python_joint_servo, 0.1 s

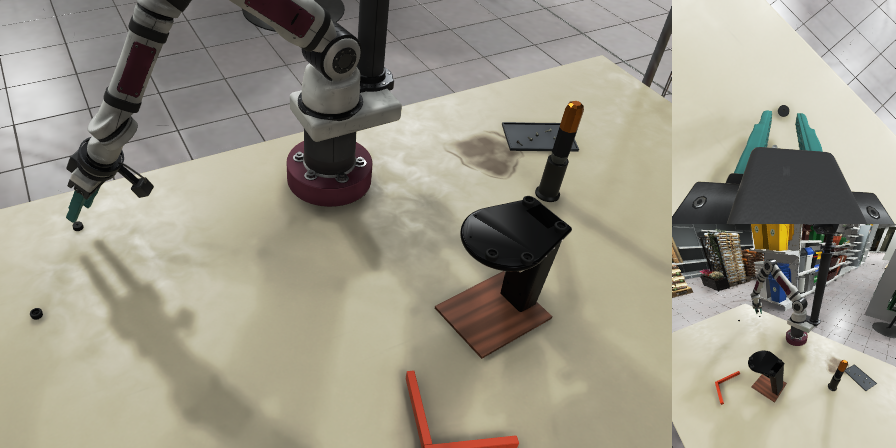R joints 83 42 108 -73 31 105, -41 -469 58, -36 -34 -87, -68 73 0, 30. Camera 937 -445 871, -65 32 -69, 42 91 2
arm.servo_j([1.448, 0.725, 1.887, -1.274, 0.535, 1.830])
arm.gripper.move(0.030)

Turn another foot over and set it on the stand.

arm.servo_j([1.435, 0.738, 1.905, -1.405, 0.552, 1.962])
